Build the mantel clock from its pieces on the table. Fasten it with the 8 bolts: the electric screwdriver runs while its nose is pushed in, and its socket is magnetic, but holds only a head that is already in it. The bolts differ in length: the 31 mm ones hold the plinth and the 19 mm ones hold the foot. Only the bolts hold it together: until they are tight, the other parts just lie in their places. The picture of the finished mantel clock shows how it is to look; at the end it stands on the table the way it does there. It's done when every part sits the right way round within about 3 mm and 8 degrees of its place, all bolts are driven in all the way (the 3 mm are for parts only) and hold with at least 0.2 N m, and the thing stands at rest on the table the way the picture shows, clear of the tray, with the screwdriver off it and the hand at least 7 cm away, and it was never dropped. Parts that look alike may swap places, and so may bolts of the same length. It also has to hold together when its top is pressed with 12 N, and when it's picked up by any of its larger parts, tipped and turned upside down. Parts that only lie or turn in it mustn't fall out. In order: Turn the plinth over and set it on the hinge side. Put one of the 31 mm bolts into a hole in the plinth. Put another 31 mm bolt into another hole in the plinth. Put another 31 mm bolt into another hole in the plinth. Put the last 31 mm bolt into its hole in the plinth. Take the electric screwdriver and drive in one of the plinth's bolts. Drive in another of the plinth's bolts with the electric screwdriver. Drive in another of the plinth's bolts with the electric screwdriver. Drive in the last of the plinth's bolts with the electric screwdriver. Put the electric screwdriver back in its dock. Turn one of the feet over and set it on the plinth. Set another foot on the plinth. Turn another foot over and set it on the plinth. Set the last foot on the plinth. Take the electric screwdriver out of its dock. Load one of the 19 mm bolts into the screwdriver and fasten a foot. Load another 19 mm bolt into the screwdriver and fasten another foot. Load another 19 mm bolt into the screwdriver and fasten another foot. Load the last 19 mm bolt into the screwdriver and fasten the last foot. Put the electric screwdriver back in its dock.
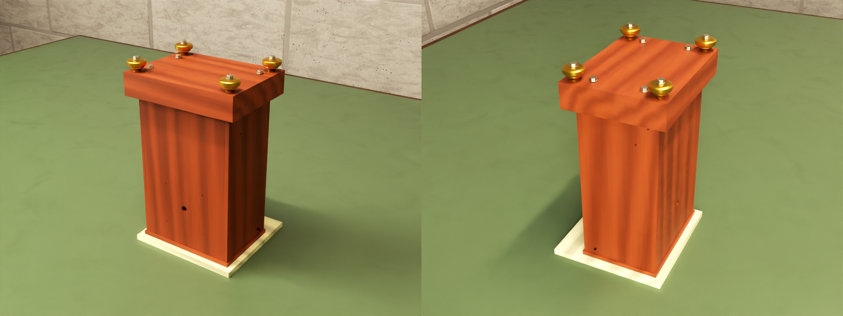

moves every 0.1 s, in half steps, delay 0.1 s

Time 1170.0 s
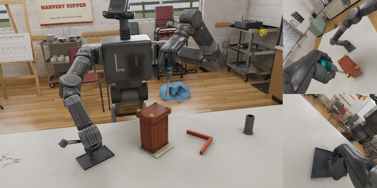C524 R437665448499600506477493597000t518541606i519554608m507545563r490543556l478542551e415593485 L526574469497600495580505560027t516473624i523431625m506431625r489458556l478458551e588580521

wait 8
Li498513497
hold
Lt501473490
hold
hold
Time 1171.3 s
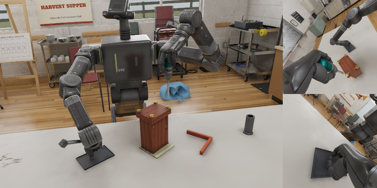C524 R437665448499600506477494597000t518541606i519554608m507545563r490543556l478542551e415593485 L526574469497600495580505560027t516472624i523431625m506430625r489458556l478458551e588580521

hold
hold
Lt502476492i499512497m500513496
Lt502479493i499510497m500511496
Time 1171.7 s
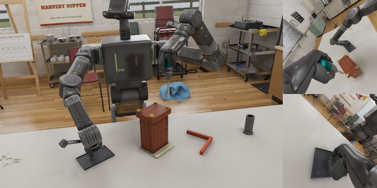C524 R437665448499600506477494597000t518541606i519554608m507545563r490543556l478542551e415593485 L526574469497600495580505560027t515472624i523431625m506430625r489458556l478458551e588580521

Lt502481494m500510496
Lt502482495i499509498
Lt501483495i499508498m500509497
Lt501483495m500508497
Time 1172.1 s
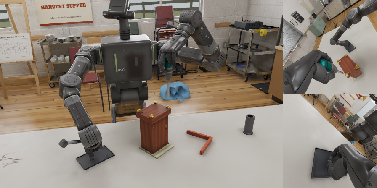C524 R437665448499600506477494597000t518541606i519554608m507545563r490543556l478542551e415593485 L526574469497600495580505560027t515473624i523432625m507430625r489458556l478458551e588580521

Lt501484495i499507498
hold
Lt502484496
hold
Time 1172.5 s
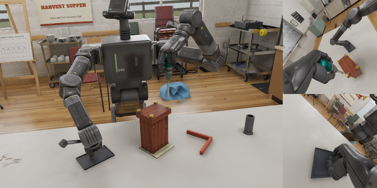C524 R437665448499600506477493597000t518541606i519554608m507545563r490543556l478542551e415593485 L526574469497600495580505560027t515473624i523431625m507430625r489458556l478458551e588580521

Li499507499m500508498
hold
hold
Lt501485496m500508497
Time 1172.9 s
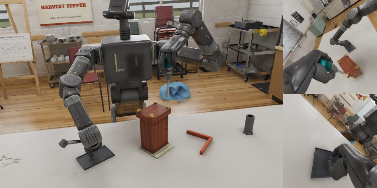C524 R437665448499600506477494597000t518541606i519554608m507545563r490543556l478542551e415593485 L526574469497600495580505560028t516473624i523431626m507430625r489458556l478458551e588580521

hold
hold
Rt500505497
hold
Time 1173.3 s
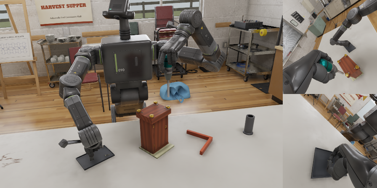C524 R437665448499600506477493597000t518541606i519554608m507545563r490543556l478542551e415593485 L526574469497600495580505560027t515473624i523431626m507430625r489458556l478458551e588580521

hold
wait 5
R498494504
R498488504
R501472503499500497500
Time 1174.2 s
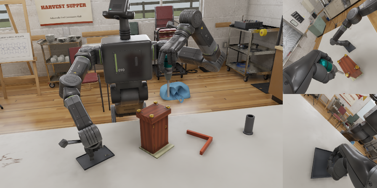C524 R437664448498600506476493597000t518541606i519554608m507545563r490543556l478542551e415593485 L526574469497600495580505560027t515473624i523431626m507430625r489458556l478458551e588580521

R504458502499504493500 Lt502485496
R515440506497508483500
R528428507497512476500
R535426511497514471500e453464503 Lt501485496
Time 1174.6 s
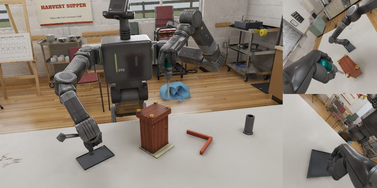C524 R439656448505600505479496598000t518541606i519554608m507545563r490543556l478542551e409589485 L526574469497600495580505560028t516473624i523431626m507430625r489458556l478458551e588580521

R541430512496514469500
R541440512494514468500
R539446511494514468500
R537450510496514469500
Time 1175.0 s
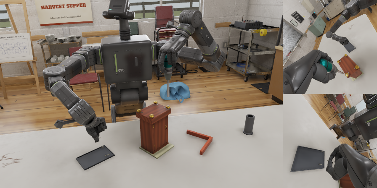C524 R449642450527596500489503599000t518541606i519554608m507545563r490543556l478542551e399582486 L526574469497600495580505560028t516473624i523431626m507430625r489458556l478458551e588581521

R537454510497514467500
R539458511497516467500e466500514
R539460511496516469500
R539460511494514468500
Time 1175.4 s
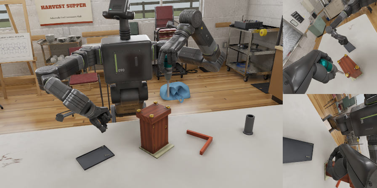C524 R459631452550586491503508600000t518541606i519554608m507545563r490543556l478542551e389582490 L525573469497600495580505560028t516473624i523431626m507430625r489458556l478458551e588580521

R540464514495514466500
R541464512496514469500
R543464513496514469500
R545464514494514468500e478514513
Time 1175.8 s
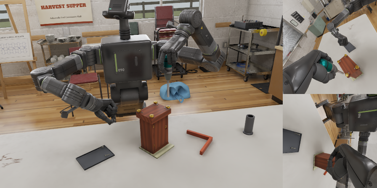C524 R468624453565574483514510598000t518541606i519554608m507545563r490543556l478542551e384584492 L525574469497600495580505560028t516473624i523431626m507430625r489458556l478458551e588580521

R547466513494514468500
R549466514495516466500 L496496503
R551468515495516466500 L491498500500502500500
R554468514494514468500 L476498494500510500500
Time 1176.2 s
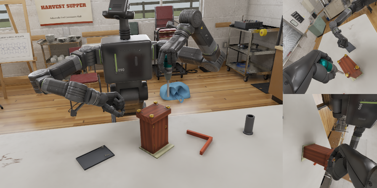C524 R479616455578556472528509596000t518541606i519553608m507545563r490543556l478542551e380588495 L525574469497600495580505560028t516473624i523431626m507430625r489458556l478458551e588580521

R560470515494514468500e506544505 L462496487500518500500
R568474517496514469500 L454496485500526500500
R574478518496514469500 L450494483500530500500
R566496516496512473500 L452494484500532500500t500485496
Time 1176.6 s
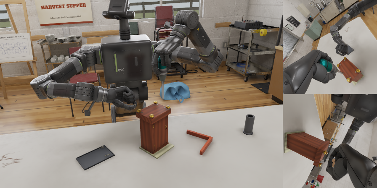C524 R492610458585535462539504592000t518541606i519553607m507545563r490543556l478542551e381597496 L518574467497600496586505550028t516473624i523431626m507430625r489458556l478458551e583580516

R549522514495508479500e527560509 L452494484500532500500
R527534509497504489500 L452500484499532502500
R509534505498502495500 L452508484499530502500t501485496
R501526503499502497500 L463518490500522500500
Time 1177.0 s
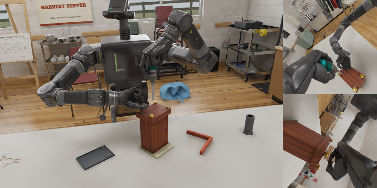C524 R504612460587521455546500589000t518541606i519553607m507545563r490543556l478542551e386607497 L508574463496600497596505528028t515473624i523431625m507430625r489458556l478458551e573578509

R499516502 L479524496500514500500
L496520500
L501512503
L501502503500500500500
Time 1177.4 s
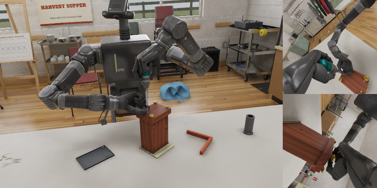C524 R503616460587520455546500589000t518541606i519553607m507545563r490543556l478542551e386610498 L502579461495600498599505516028t515473624i523431625m507430625r489458556l478458551e568581507

hold
hold
hold
Ri501495498
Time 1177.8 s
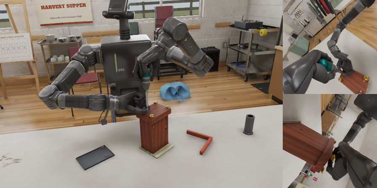C524 R504616460587520455546500589000t518541606i519553607m507545563r490543556l478542551e386610498 L502580461495600498599505516028t515473624i523431625m507430625r489458556l478458551e568581507

L501496503
Rt500506496 Lt502485496
hold
hold
